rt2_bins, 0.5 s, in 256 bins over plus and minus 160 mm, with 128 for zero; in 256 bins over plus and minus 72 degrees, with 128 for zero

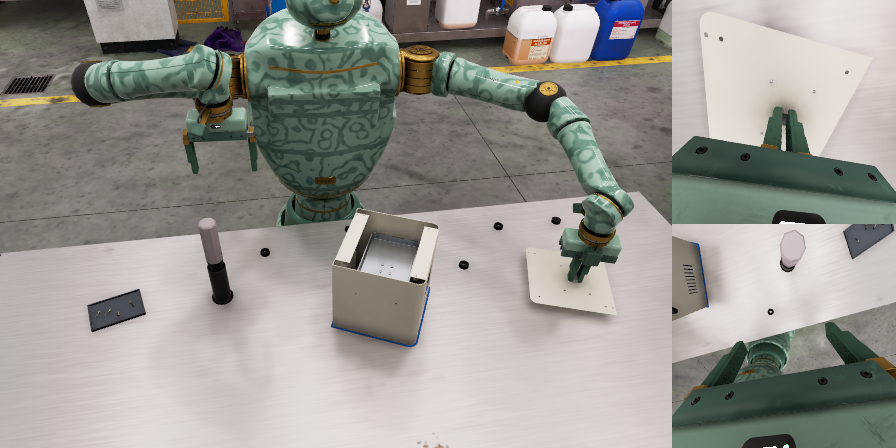R 416 -223 1049, 0 0 -100, 0 -100 0, 110. L 553 547 796, -1 0 -100, 28 96 0, 7. Base. Camera 1318 -66 1667, -75 6 -66, 8 100 0

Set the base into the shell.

0 128 128 128 128 128 128 0 127 126 163 128 127 117 255 128 128 128
